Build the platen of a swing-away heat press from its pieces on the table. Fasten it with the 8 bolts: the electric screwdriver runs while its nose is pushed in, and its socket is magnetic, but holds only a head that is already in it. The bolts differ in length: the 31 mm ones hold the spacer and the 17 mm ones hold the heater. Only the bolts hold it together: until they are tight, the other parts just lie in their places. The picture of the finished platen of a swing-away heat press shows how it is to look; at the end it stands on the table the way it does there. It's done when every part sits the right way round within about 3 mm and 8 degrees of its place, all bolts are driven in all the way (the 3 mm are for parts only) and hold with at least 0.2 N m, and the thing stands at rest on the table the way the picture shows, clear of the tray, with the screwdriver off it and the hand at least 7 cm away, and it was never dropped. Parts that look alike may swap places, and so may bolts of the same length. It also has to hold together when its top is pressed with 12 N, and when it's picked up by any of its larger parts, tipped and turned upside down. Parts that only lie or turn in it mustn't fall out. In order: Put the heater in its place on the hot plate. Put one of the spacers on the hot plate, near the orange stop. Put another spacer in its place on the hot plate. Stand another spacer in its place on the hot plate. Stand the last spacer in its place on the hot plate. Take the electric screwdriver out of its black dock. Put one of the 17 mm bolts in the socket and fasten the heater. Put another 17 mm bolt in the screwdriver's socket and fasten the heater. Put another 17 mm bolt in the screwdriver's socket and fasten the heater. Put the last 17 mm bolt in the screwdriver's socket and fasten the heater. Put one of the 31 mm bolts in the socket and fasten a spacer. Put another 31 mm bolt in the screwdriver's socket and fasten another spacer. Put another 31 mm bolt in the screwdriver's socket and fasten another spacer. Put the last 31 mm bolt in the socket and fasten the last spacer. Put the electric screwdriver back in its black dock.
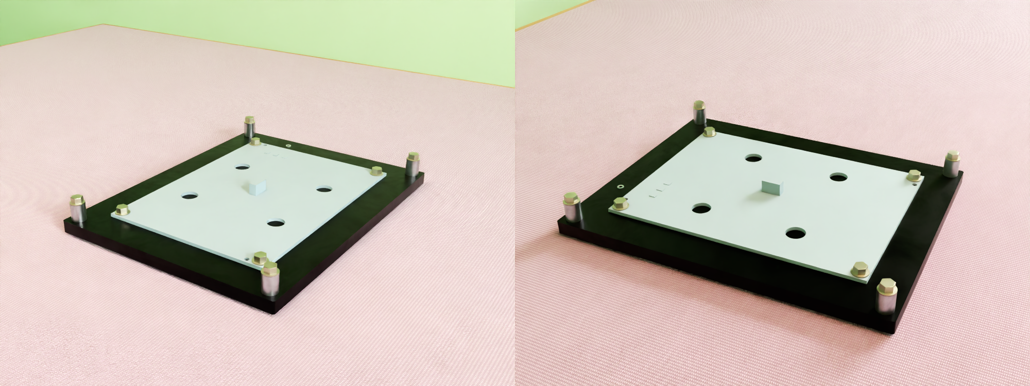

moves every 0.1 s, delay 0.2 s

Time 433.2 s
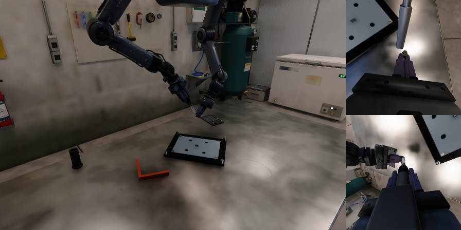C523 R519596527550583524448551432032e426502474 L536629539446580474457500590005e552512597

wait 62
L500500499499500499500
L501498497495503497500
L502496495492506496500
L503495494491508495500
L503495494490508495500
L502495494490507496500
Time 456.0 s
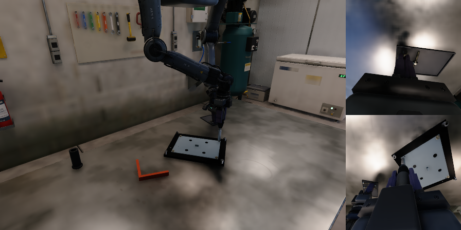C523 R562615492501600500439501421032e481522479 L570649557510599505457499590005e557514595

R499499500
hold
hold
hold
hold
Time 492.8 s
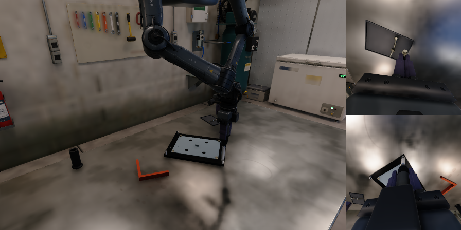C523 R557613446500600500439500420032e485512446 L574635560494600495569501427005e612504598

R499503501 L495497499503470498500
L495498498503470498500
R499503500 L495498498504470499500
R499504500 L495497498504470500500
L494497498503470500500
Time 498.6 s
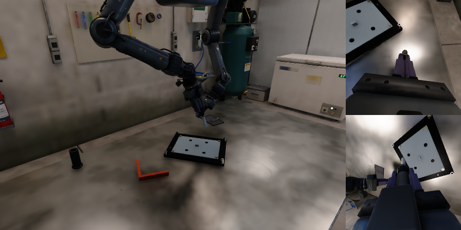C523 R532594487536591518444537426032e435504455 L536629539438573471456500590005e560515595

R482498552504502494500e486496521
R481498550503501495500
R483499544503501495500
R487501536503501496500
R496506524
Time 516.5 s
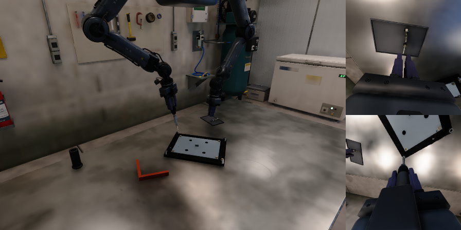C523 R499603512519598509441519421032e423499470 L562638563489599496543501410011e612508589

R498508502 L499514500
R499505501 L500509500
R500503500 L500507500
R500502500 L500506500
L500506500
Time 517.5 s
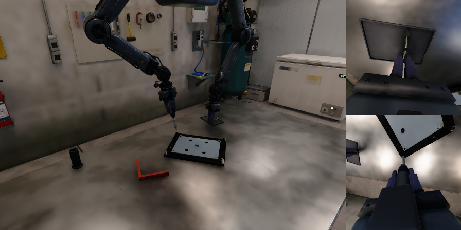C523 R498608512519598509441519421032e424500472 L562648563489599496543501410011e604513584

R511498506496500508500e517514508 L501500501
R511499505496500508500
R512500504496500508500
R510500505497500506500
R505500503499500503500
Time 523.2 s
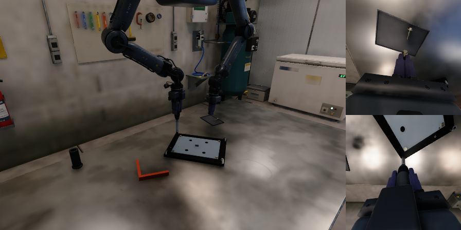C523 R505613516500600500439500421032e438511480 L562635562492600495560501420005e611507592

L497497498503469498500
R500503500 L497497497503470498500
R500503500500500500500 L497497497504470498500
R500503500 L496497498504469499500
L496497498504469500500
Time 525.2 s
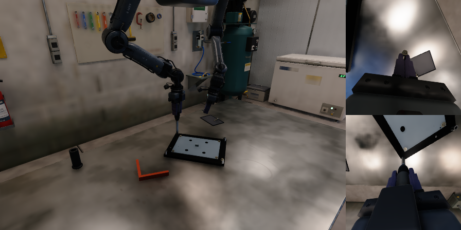C523 R505614516500600500439500420032e438511481 L552628553473596503511500599005e568508610

L485495483496478521500
L482497482495480520500
R499504500 L481500482494483518500
L481505484495489512500
R499504500 L484511488497495505500
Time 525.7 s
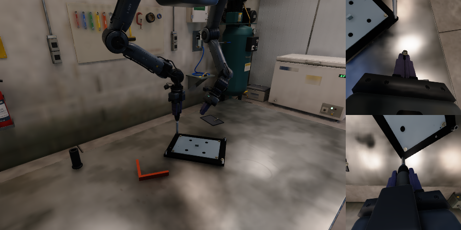C523 R505615516500600500439500421032e438511481 L542626543443579478463499593005e560512602

L489509493
L496504498
R499504500
hold
R499505499
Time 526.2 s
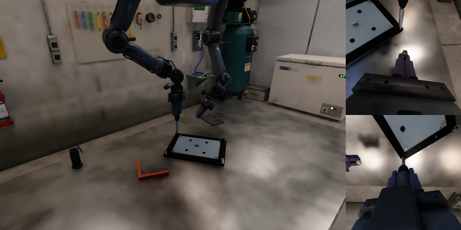C523 R505615516500600500439500421032e438511481 L536630539439573470456500590005e560515594

hold
hold
hold
hold
hold
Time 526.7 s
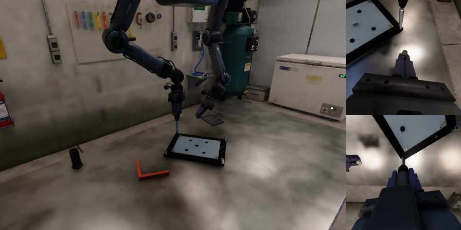C523 R505615516500600500439500421032e438511481 L536630538439573470456500590005e560515594

hold
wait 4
R499503500
R498496500
R498488499
R496485498501500498500
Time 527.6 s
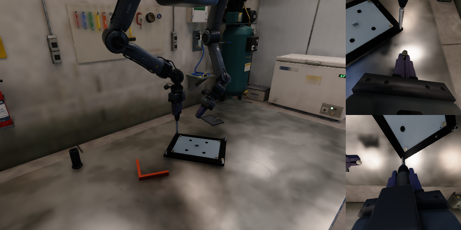C523 R505614516500600500439500421032e438511481 L536630539439573470456500590005e560515594

R494479496502500496500
R491473493504500492500e472480481
R492471493506500488500
R499475497507500486500
R509480506508501485500
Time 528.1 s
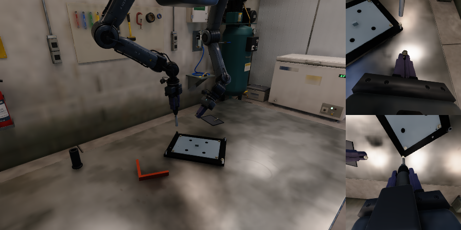C523 R502603514510599505440510421032e430506475 L536630539439573470456500590005e560515594

R520486516509502484500
R527491522509503483500
R530495525510504483500
R529498523509503486500
R522504516505502491500
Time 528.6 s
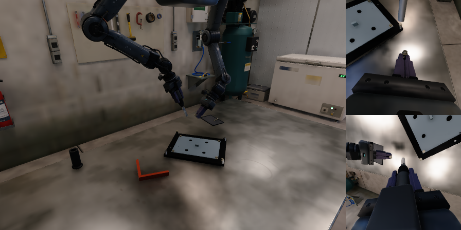C523 R511595521539590520445540427032e422498471 L536630539439573470456500590005e560515594

R514506509502501496500
R506504504
R501501500
hold
hold
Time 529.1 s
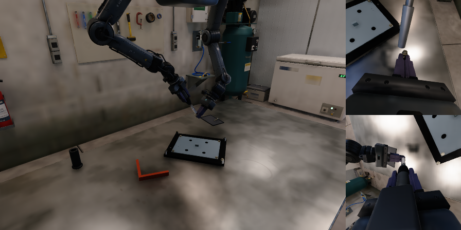C523 R519596528550583525448551432032e425502476 L536630539439573470456500590005e560515594

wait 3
R500500500501500499500
hold
R500499499500500500500
R500499500
hold
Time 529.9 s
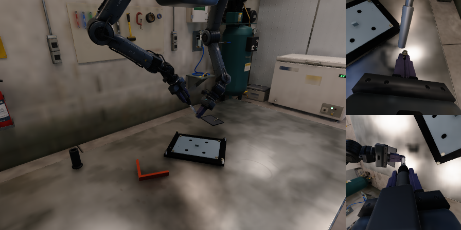C523 R519596527550583525448552432032e425502475 L536630539439573470456500590005e560515594

hold
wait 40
L501499499498502499500
L502497496494505497500
L502496495491507495500
L502496495490507495500
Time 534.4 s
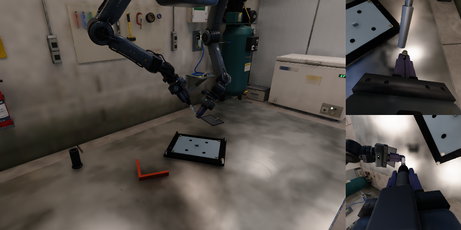C523 R519596527550583525448552432032e425502475 L536630539439573470457500590005e560515594

L503496495490507495500
L503495495490507496500
L501494496493505497500
L499495497496503498500
L498496498
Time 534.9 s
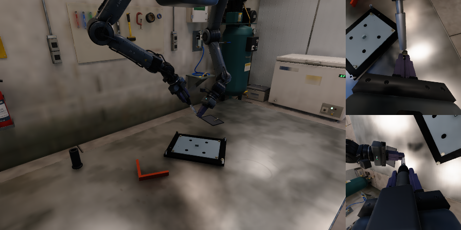C523 R519596527550583525448552432032e425502475 L538628536441573465470520593005e561514597

L498496499
R500499500498497499500 L499497499501499501500
R499500500495493498500e503501493 L498498499503498502500
R500501499490484495500 L499498498503498502500
R500501499484473492500 L499498498503498502500
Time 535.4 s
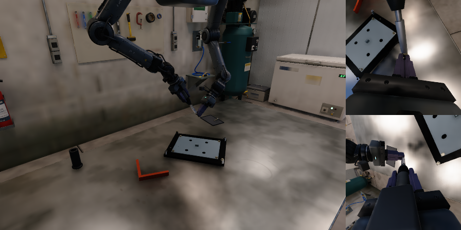C523 R519596528550583525450551430032e425502475 L537625535441572464473525593005e560513599

R500501499481468491500 L499499498503497502500
R501501500480467491500 L499499500503497502500
R501501501479466490500 L500499501503497502500
R500501501479466490500 L499499501503498502500
R499500500482470492500 L499498500503498502500
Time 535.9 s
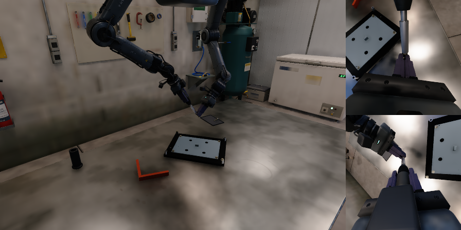C523 R519596527550583525498530405032e429503468 L537625534441573466468518593005e559513598

R500500499486477494500 L500498499502498502500
R500501500495492498500 L500499500
R500501501506509503500 L500499501501499501500
R500501501514521507500 L500499501502499501500
R500500501517527509500e496499509 L500499501502499502500
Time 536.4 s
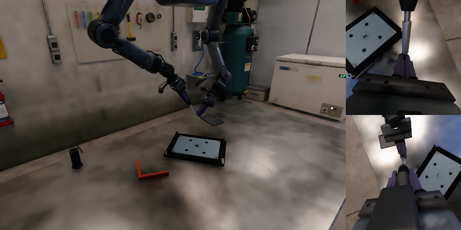C523 R519596527551583524543500410032e432504464 L537625534440573467464513593005e559513598

R500500501518530510500 L500499500502498502500
R500501501518530509500 L500499501502497501500
R500500501518529509500 L499499501503497502500
R500500500518529509500 L499499501503498502500
R501500499516526508500 L500499500503498502500
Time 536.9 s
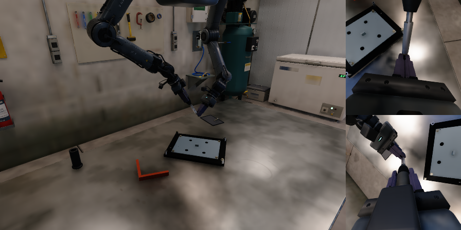C523 R519596527551583525492533406032e428503469 L537625535440573468461508592005e558513597

R500500500514522507500 L498499502504497502500
R500500500509514505500 L498500502504497502500
R500500500503506502500 L499500501
hold
hold
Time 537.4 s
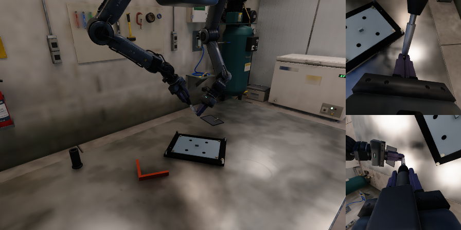C523 R519596527550583525449552431032e425502475 L536625536439573470456500590005e557513596

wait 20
L500500500500500500514
hold
hold
hold
hold
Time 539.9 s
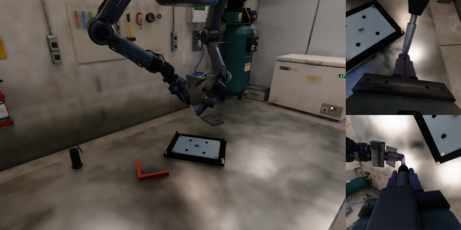C523 R519596527550583525448552432032e425502475 L536625535439573471456499590006e557513596

hold
L505500505
L513500513500501499500
R496499494500500501500 L520501521502505495500
R489499481499499502500e495494483 L523504525504511489503
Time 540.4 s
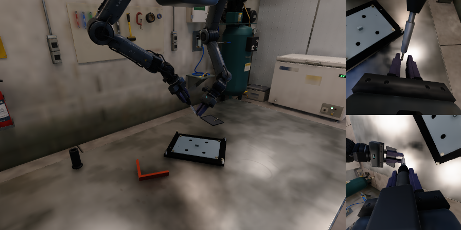C523 R519596527550583524448551432032e425502475 L537625536439573470456499590019e558513597

R482499467497498504500 L523506524506516484497
R477498457496498506500 L523505521506518481500
R475497452496499506500 L523504519504521480496
R475498451496499506500 L522505517502523480500e518491517
R476498452496499507500 L519504515501524483500
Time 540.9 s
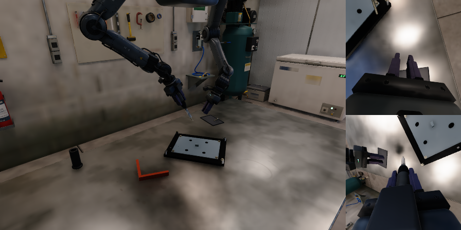C523 R511596511543588522446544428032e422497466 L550627550456589492482500598019e561510606

R476498453496498507500 L516504513499526486500
R475497452496498507500 L513504509498528489500
R475497451496499507500 L510503507498529493500
R475497452496499507500 L508503505498529495503
R475497452496499507500 L507503506498529496500
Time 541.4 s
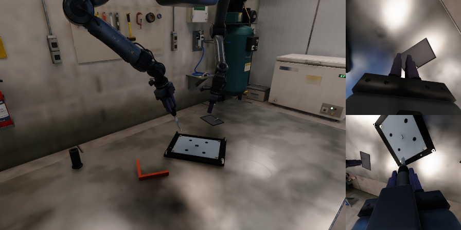C523 R498595487532594516443532424032e418485450 L559629557480598506527500596015e573506612

R477501458497499506500 L506503506498530497500e527500495
R482509468498500504500 L507503505497530497500
R488516480498500503500 L507503505497529497503
R493520490 L506503505497529498495
R498516496 L506503504497529499500
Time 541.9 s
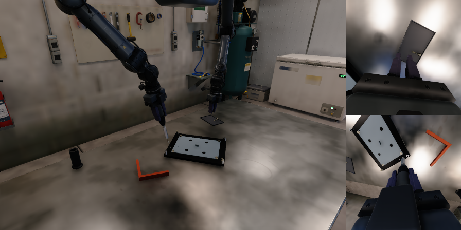C523 R485597462520597510441520422032e417475440 L564631560494599508579500562018e588507610

R500507499 L507503503497529499500
L505503503496530499500
L505503503496530499500
R500499500 L505502504496529500500
L505502504496529501500
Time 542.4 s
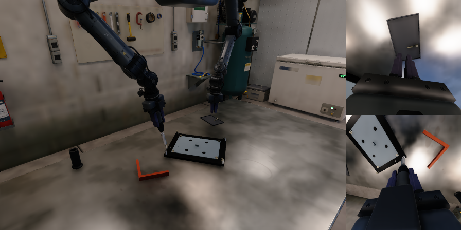C523 R484603460519598509441519421032e418479442 L566633562499600504599500514013e598506607

L506502504496530501500
L505502503496530501503e517496491
Re502499497 L505502504496529502500
L505503504497529502500
L505503504498528502500
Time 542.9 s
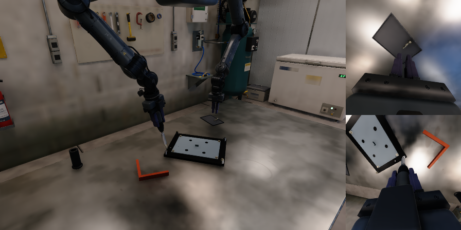C523 R484603460519598509441519421032e418479442 L569634565498600496588500452013e607504603

L503502503498527503495
L503505503498521503500
L502510502499512502500
L499510501499505501505
hold
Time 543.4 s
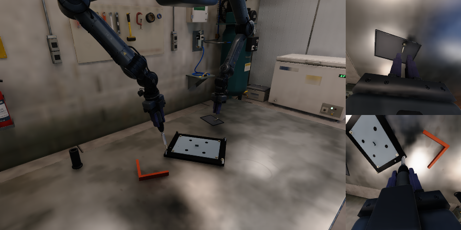C523 R484603460519598509441519421032e419478441 L572636567490599494557501418016e613503599

hold
L501500500
hold
hold
hold
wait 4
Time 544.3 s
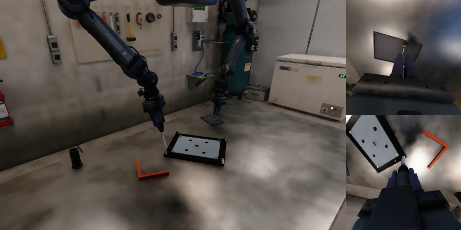C523 R484603460519598509441519421032e419478441 L572638567490599494555500416011e612504597

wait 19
R499501501 L500504500
R497505503 L500514501
R497508504 L499518501
R498508504 L498513500
R499506502 L500508500
R499504500 L500507501
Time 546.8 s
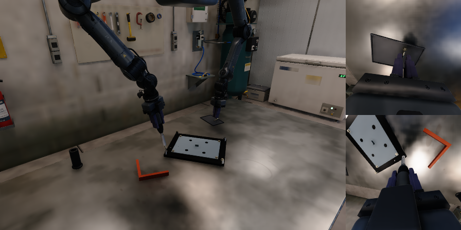C523 R483605461519598509441519421032e419480442 L571644568490599494555501416011e609507595

R499502499 L499506500
R499501499 L499506499
R499500499 L500506499
R498500499 L500504500
R500499500499500502500 L500503500
